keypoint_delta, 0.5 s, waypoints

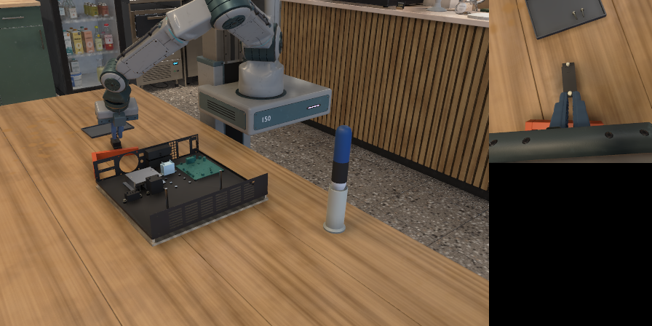R -378 491 1218, -21 89 40, 91 2 42, 6. Base. Camera 1304, 0 43 90, 100 0 0

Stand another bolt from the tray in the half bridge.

R506516493499496507488495503 B500500500
